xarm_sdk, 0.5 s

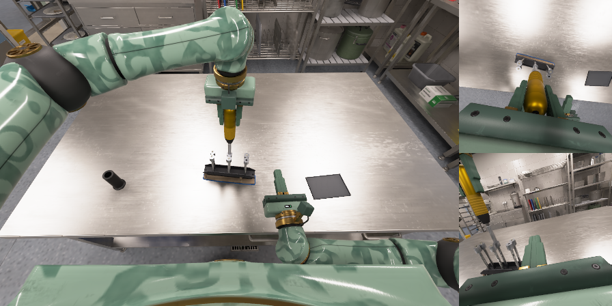R 378 -146 946, 100 5 0, 5 -100 0, 0. L 475 -1 1077, 1 0 -100, -8 -100 0, 33. Base. Head 0 55. Camera 116 0 1432, 57 0 -82, 0 -100 0
right.set_servo_cartesian([378.3, -146.4, 945.7, 20.8, -89.7, 162.2])
right.set_gripper_position(0)
left.set_servo_cartesian([475.3, -1.2, 1076.8, -179.7, -0.4, -4.8])
left.set_gripper_position(258)
base.move(0.0, 0.0, 0.0)
head.move(0.0, 54.9)

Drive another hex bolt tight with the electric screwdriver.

right.set_servo_cartesian([378.7, -146.2, 945.5, 24.8, -89.8, 158.2])
left.set_servo_cartesian([477.4, 8.9, 1093.3, -179.6, -0.2, -3.8])
left.set_gripper_position(185)
